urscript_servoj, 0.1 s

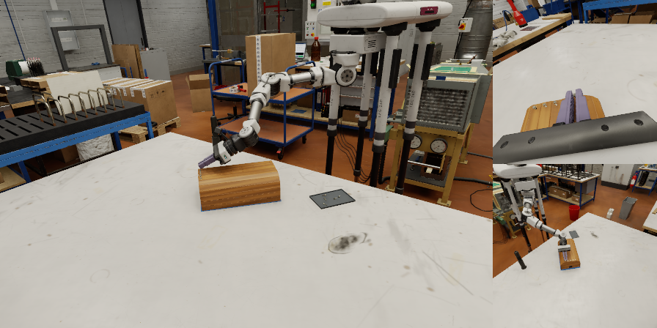R joints 29 89 -114 74 -155 61 103, 1015 -17 134, 82 -36 -45, -41 -91 0, 6. Torso joints 673. Base. Camera 1449 1051 661, -47 -77 -42, -84 54 -5
servoj([0.5004, 1.5557, -1.9853, 1.2929, -2.7031, 1.0713, 1.7966])
rq_move(241)
set_torso([0.673])
set_base([0.000, 0.000, 0.0000])

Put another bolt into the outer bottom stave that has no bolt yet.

servoj([0.4987, 1.5504, -1.9873, 1.2885, -2.7079, 1.0694, 1.7994])
rq_move(255)
